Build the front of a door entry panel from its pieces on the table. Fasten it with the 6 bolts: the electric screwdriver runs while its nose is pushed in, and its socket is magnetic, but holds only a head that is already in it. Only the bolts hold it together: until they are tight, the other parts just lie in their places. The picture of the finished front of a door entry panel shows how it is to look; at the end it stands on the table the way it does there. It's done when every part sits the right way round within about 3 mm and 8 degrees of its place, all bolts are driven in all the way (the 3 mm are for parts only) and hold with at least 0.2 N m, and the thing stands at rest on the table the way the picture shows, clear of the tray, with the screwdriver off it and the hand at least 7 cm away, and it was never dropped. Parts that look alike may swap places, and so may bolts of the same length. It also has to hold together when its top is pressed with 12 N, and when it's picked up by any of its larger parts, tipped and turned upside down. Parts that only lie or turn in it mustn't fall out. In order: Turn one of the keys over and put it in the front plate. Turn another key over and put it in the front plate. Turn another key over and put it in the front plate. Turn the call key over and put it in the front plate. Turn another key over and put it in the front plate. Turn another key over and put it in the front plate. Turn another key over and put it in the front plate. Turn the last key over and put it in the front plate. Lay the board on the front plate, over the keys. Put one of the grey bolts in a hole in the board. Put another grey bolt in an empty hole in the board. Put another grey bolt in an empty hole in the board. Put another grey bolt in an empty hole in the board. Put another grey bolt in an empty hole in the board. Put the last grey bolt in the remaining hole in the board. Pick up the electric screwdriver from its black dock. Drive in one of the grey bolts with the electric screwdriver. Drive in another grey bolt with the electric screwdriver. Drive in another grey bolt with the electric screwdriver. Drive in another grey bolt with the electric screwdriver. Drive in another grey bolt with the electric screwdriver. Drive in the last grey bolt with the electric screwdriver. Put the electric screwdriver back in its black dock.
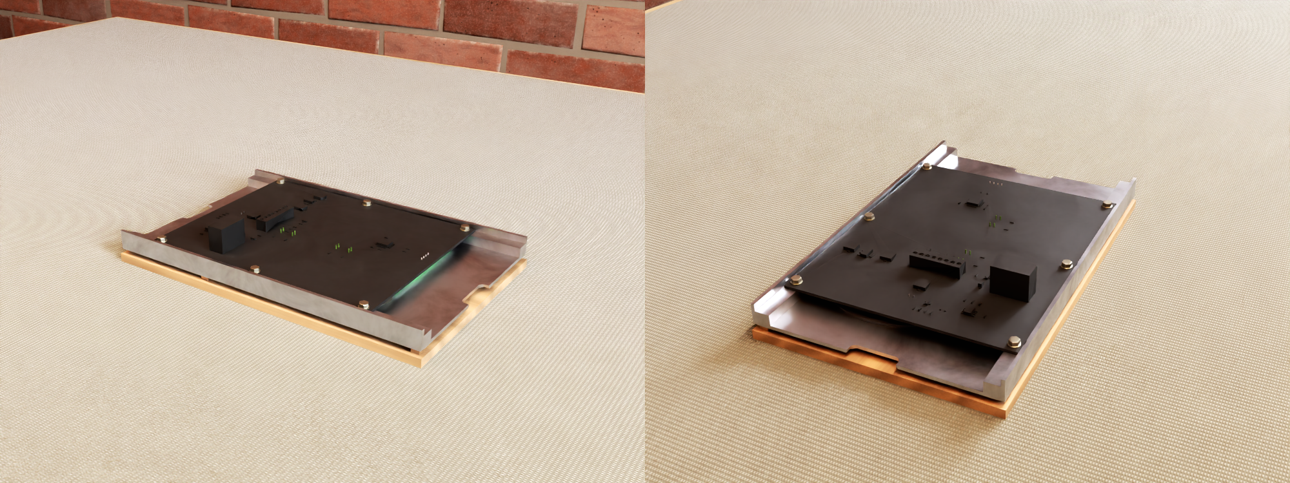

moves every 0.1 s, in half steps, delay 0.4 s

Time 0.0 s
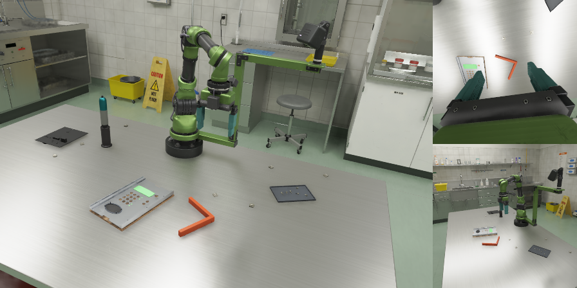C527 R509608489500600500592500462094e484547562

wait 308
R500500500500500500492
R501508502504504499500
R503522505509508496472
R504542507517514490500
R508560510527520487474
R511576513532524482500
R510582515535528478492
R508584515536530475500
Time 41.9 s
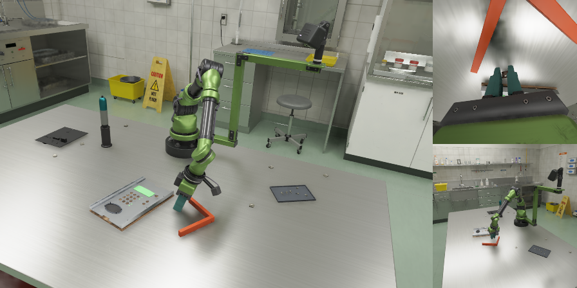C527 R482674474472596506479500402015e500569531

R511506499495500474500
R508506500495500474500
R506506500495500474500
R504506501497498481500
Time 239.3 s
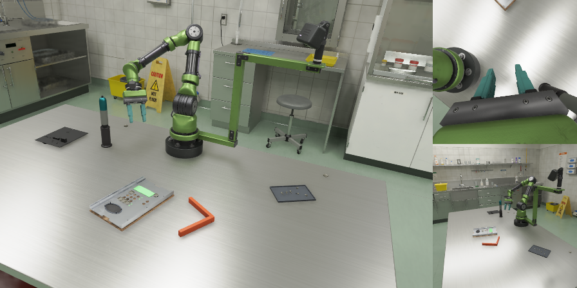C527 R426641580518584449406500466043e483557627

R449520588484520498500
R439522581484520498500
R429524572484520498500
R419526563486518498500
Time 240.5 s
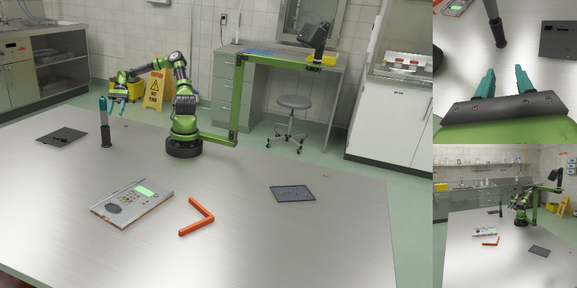C527 R385656626496559419400501506043e458595654

R493522504
hold
R500502500
hold
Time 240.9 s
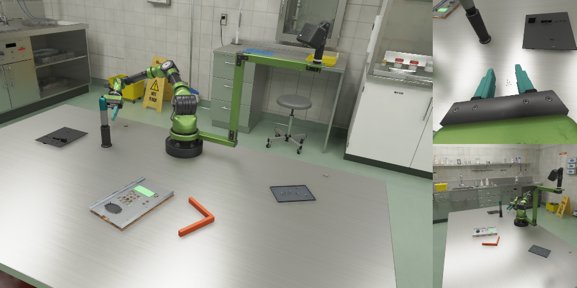C527 R377665629492556417401501511043e451605655

hold
hold
hold
hold
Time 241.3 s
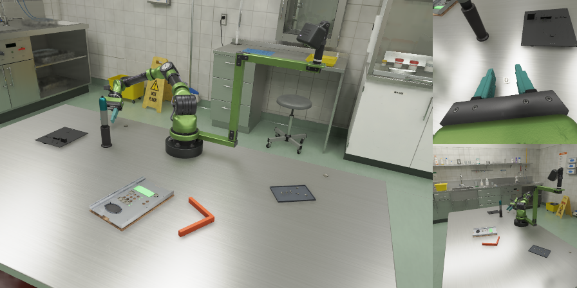C527 R377666629491556418401500511043e451605655

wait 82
R500502500500500500496
R501506502
R501512504
R503518505
R503524505
R503522505
R502516501
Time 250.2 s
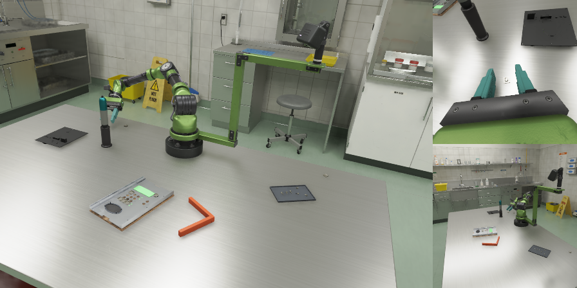C527 R377667630491556418401500511043e451606656

R500510500500500500496
R500506500
R500502500500500500496
hold
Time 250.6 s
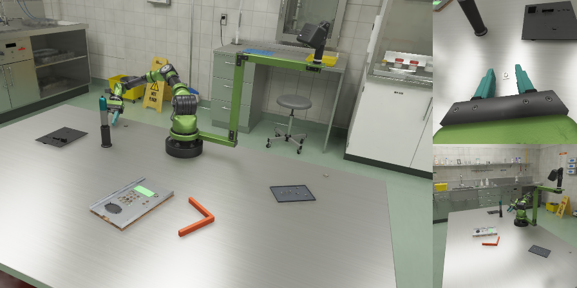C527 R378671631491556418401500511039e451609656

R500500500500500500496
hold
hold
R500500500500500500497
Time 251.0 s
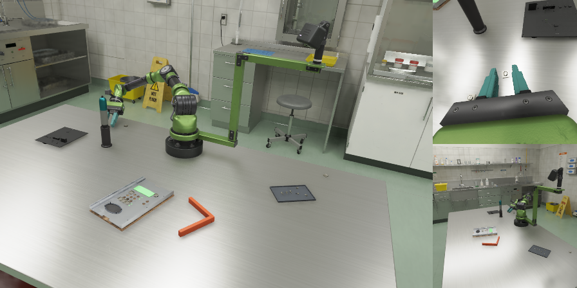C527 R378673631491556418401500511031e451609656

hold
R501500498
hold
hold
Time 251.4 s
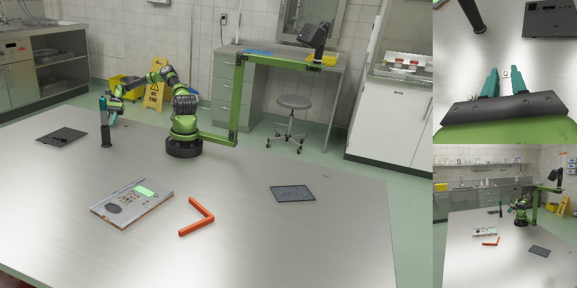C527 R378673631491556418401500511024e451609656

R500498500500500500497
R500500500500500500496
R500500500500500500497
hold
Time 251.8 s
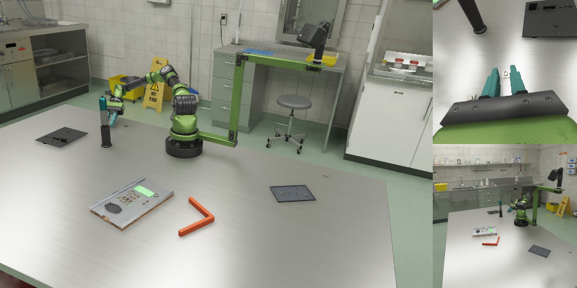C527 R378673630491556418401500511024e451609656

R500500500500500500497
hold
R500500500500500500497
hold
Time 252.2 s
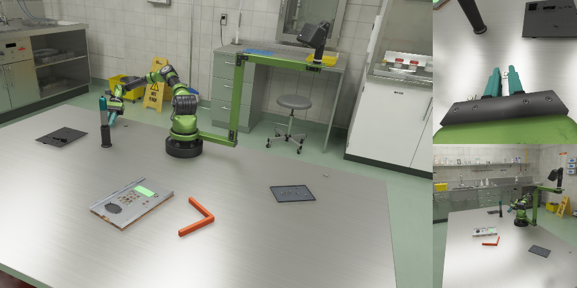C527 R378672630491556418401500511018e451609656

hold
R500492500500500500496
R500484500500500500508
R500480500
R500480500
R500486500
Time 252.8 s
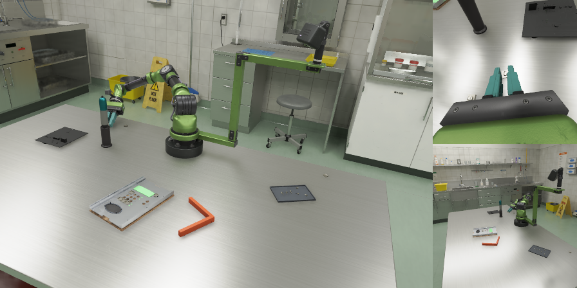C527 R378672630491556418401500511015e451609656

hold
hold
hold
hold
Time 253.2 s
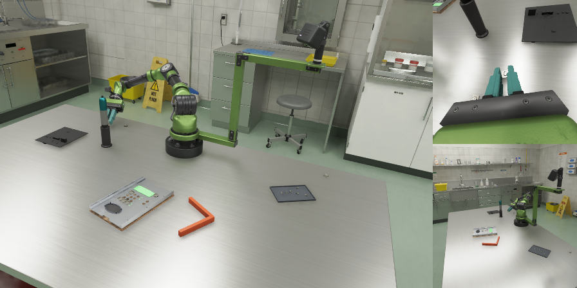C527 R378668630491556418401500511015e452606656

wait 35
R500498500
R507488498
R518476497
R538464490
R558456485
R574454481
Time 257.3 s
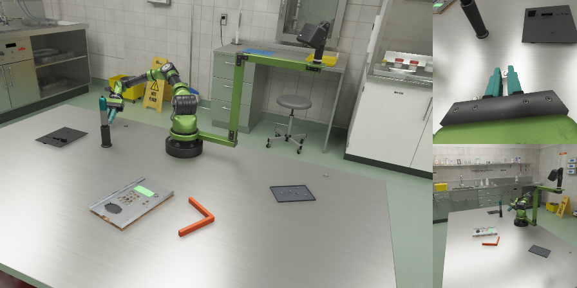C527 R378667630491556418401500511015e452605656

R585454478
R588456472
R586458466
R584462459
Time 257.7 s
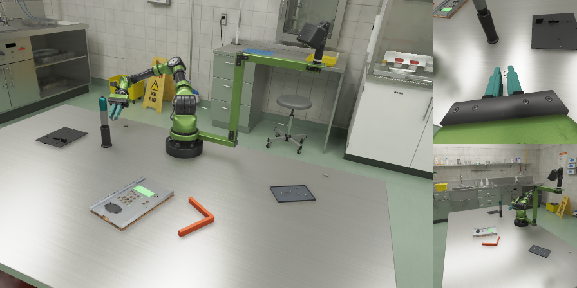C527 R390658627491556418401500511015e465595656

R582466450
R571468439501498498500
R555472428504494499500e547452457
R538478415513492499500
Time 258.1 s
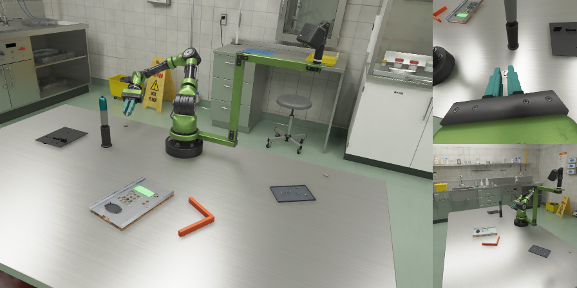C527 R409649620490557418401500512015e483583651

R523484407521488498500
R518492403532484498500
R514498402537480500500e480430420
R512504402541478501500
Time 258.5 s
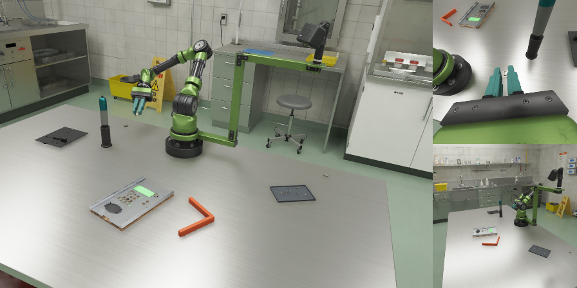C527 R421643604493561421400500508015e493571641

R512506404543478503500
R514510402540480505500e477456419
R514514402538482506500
R512516402537480508500
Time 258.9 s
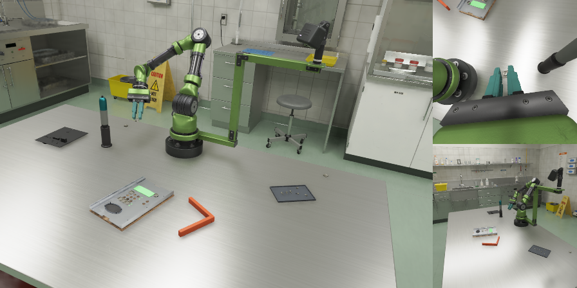C527 R425643583504580441400500494015e488556624

R514518404537480510500
R515522407535480510500
R515524407534482511500
R515528407536480514500
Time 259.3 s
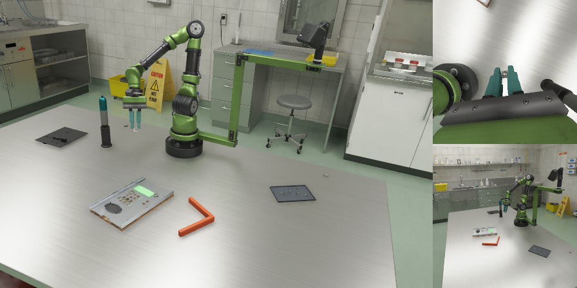C527 R428646562508595469402501479015e482547605

R517532409535480516500
R519542414536478518500
R520552420536478520500
R517560432536478520500e513544361
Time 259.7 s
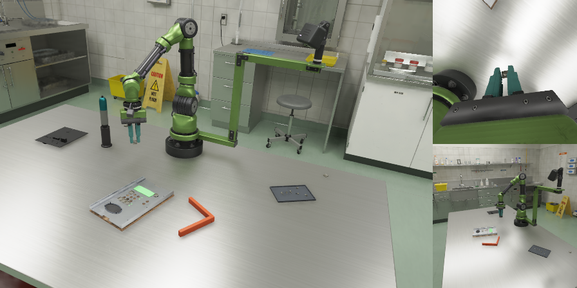C527 R432652542502600498406501465015e474544583

R515560446530480519500
R510552463519486514500
R506542479507494506500
R503526488494498498500
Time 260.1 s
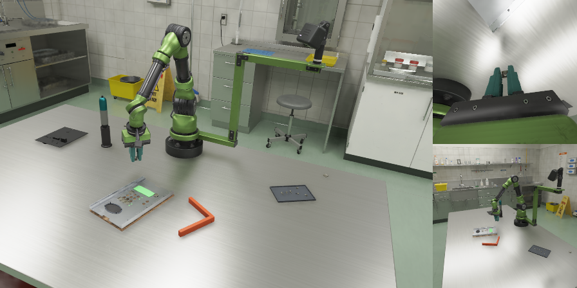C527 R436664526486596526413501451015e472550553

R504512493486498492500
R505504491481498486500
R505502489478500483500
R505502491475500485500
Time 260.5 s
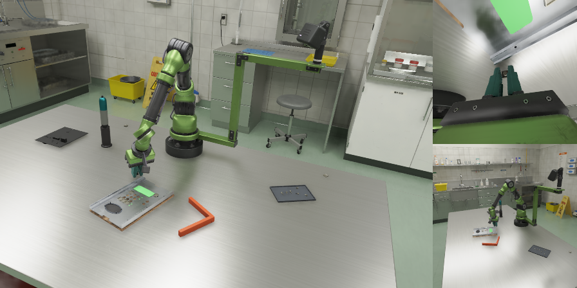C527 R438673520479593532416500445015e474557541

R505502491477500485500
R507504489477500485500
R505504491478500483500
R504504495478500483500
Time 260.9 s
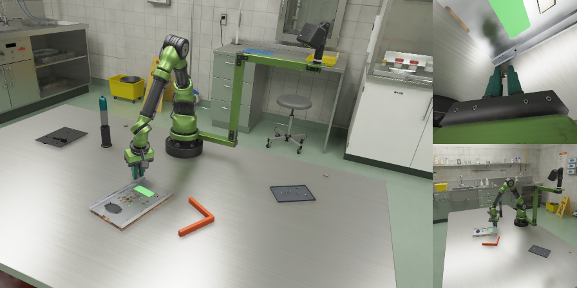C527 R439674519489598517417500445015e470554546

R504504495479500486500
R501504496484500491500
R501504498489500493500
R498502499495500496500
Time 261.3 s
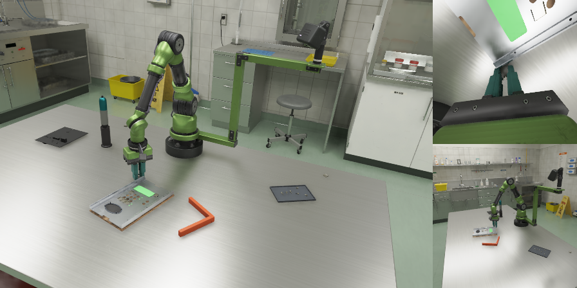C527 R440674517501600501417501445015e464552552

R498502501498500499515
R498502501498500499508
hold
hold
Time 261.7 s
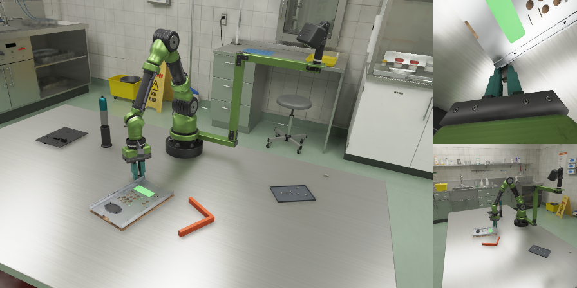C527 R440674516506600492417501445015e461551555

R500500500501500502497
R500496500505500504500
R499492504512498508500
R495488509523498515500
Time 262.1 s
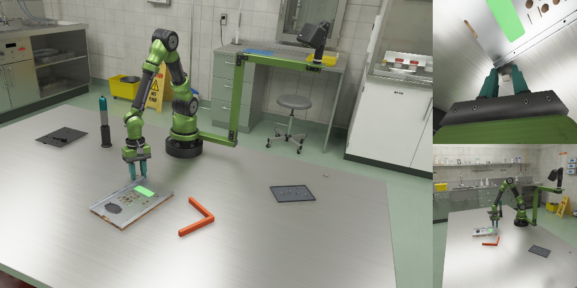C527 R440675516506599491417500445023e460551555

R492486512533500522500
R489488516542502528500
R487490517543500531500
R488492513533500524500
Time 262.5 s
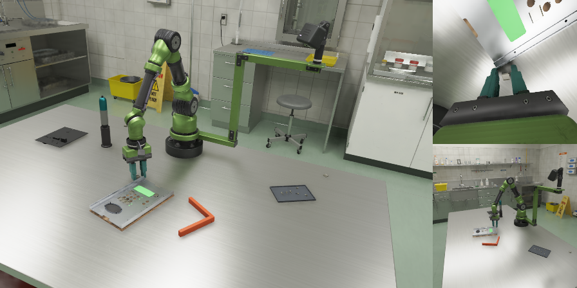C527 R440673517500600501417501444028e465551553

R492494508521500514505
R496498505512500508500
hold
hold
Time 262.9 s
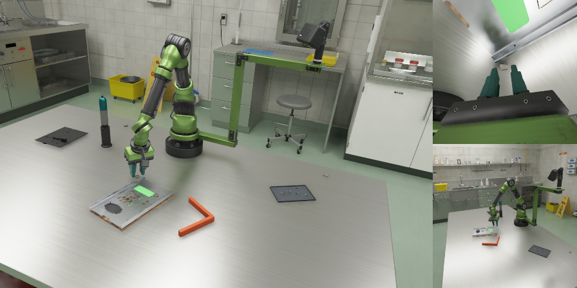C527 R437671521481594529417500445028e474555544

R500500500498500499497
hold
hold
hold
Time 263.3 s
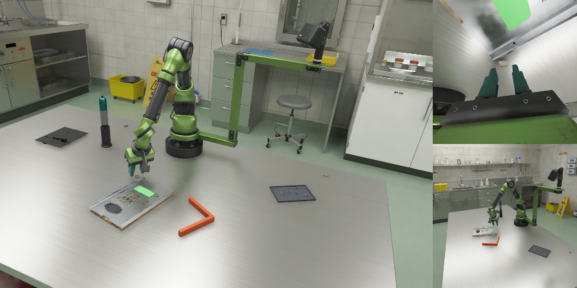C527 R437670521477591535417500445033e475556542

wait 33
R500500500500502500500
R501500498497514497500
R499502496493532496500
R500502494487556494500
R500502494481576495500
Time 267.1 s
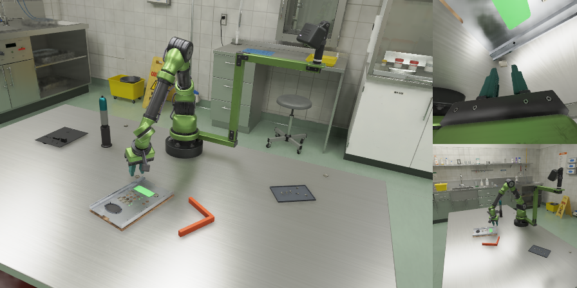C527 R437670521478591534417500445030e475556542

R498502493476584498500
R498502491475586499500
R498504493476586504500
R499504496477586508500e495486526
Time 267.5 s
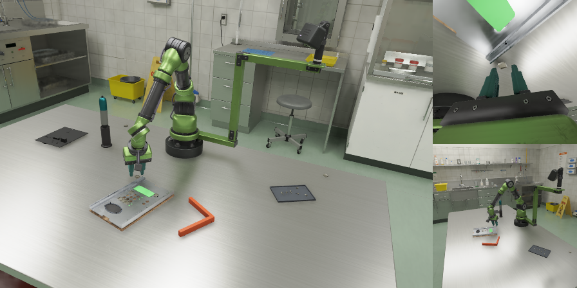C527 R437671520491594532403500474030e471556542

R499502498480584511500
R501504498482578512500e522492510
R501508498487558511500e530500496
R501512498494534507500
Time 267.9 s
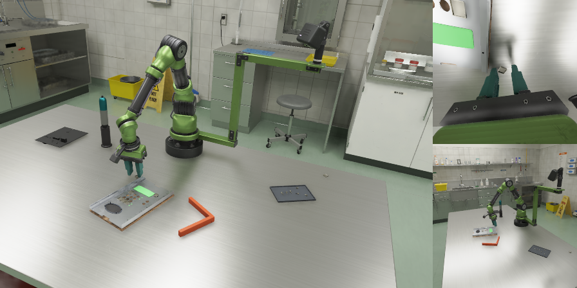C527 R437671519505599514408499539030e469554546

R500512500497516503500e514508485
R500508500
hold
R500500500502498501497
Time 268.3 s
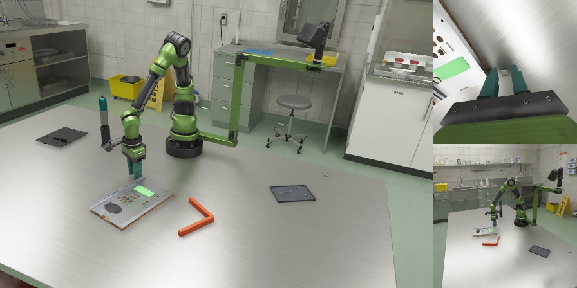C527 R436673518501600501439500579030e473554546

hold
R500500500500500500500
R500500500500500500497
R500500500500500500500
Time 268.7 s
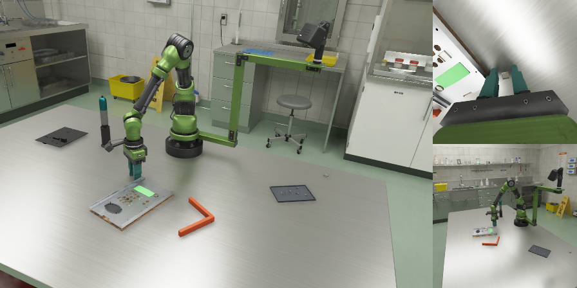C527 R437674518500600500442500582030e475554545

R500500500500500500497
hold
R500500500500500500497
hold
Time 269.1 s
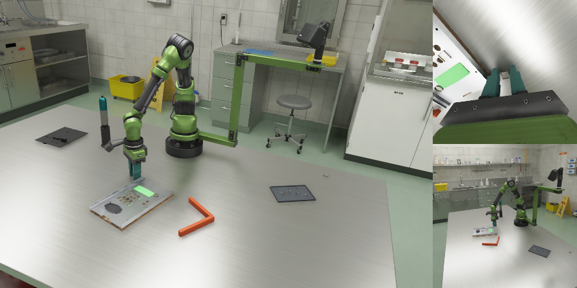C527 R437674518500600501442500581024e475554545

R500500500500500500497
hold
R500500500500500500497
hold
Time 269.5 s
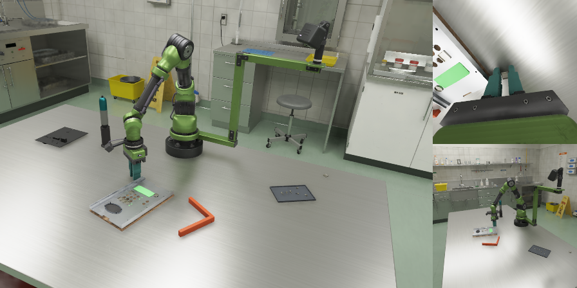C527 R437674518500600500442500581018e475554545

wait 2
R500494500
R500486500e513496506
R501474496500494500500e522494510
R502466492500486500500e523492515
R503466480500470500500
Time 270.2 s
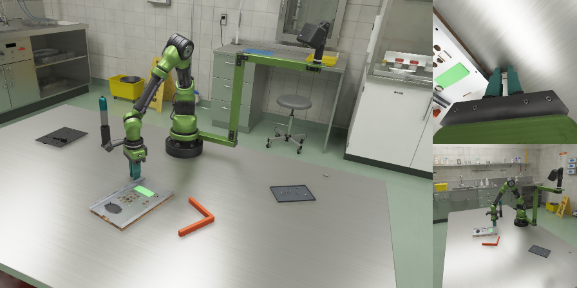C527 R437674518500600500442500581015e475554545

R507472469500450500500
R510480457500432500500
R511486451500420500500
R512490449500416500500
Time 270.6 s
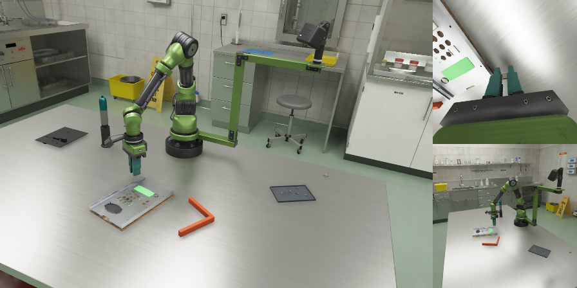C527 R437667516500600500433500574015e479552548

R514492448500416500500
R514498450500416500500
R513502452500414500500
R513506454501414498500
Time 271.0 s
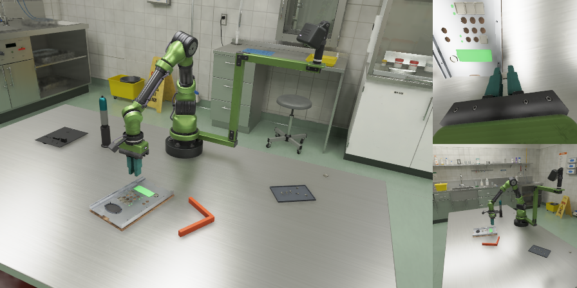C527 R439664506500600500403500525015e477553548

R512508456498416499500
R511512459498422499500
R510514463500432500500
R507518475500450500500
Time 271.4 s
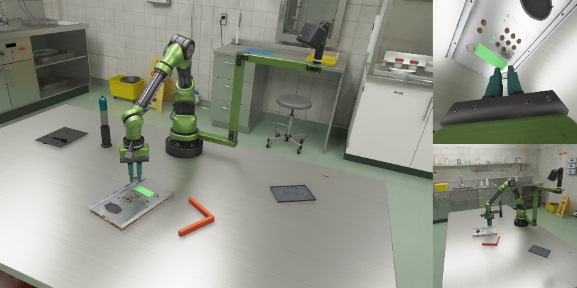C527 R442664495500600501408500461015e475555543

R504522485500470500500
R502518492498486499500
R501512498
R500506500500500500500
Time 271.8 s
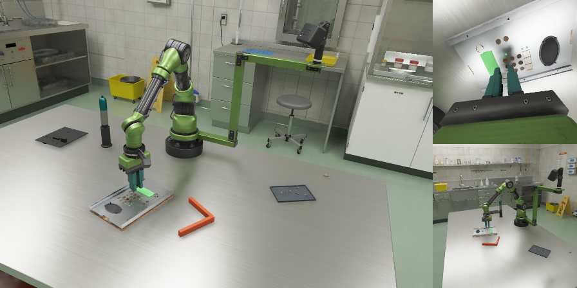C527 R444667488500600501438501421015e472558539

hold
R500500500
hold
hold
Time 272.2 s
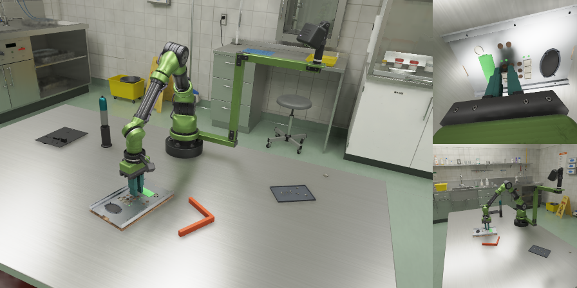C527 R445670487500600500443500418015e471560537

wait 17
R500502500
R501504498
R502506499
R500506500
R499508502
R499508502
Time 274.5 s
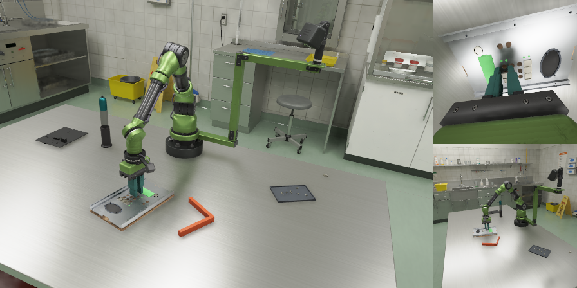C527 R445670487500600500443500418015e471560537

hold
R502502501500500500504
hold
hold
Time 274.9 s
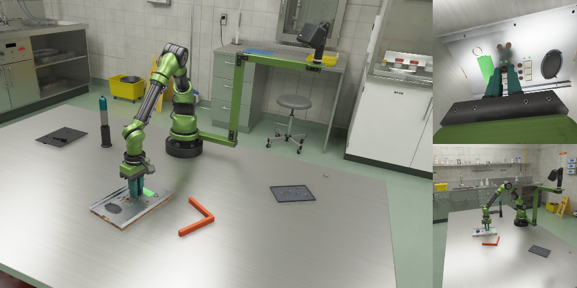C527 R445672487500600500443500418015e471561536

R502496501
R500492500500500500504
R498486499
R500480500500500500506
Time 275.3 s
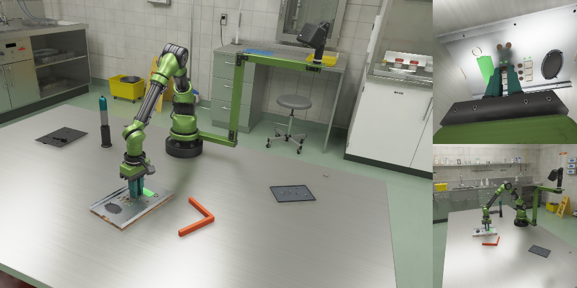C527 R445672487500600500443500418019e471561536

R500480500
R498484499
R500492500
hold
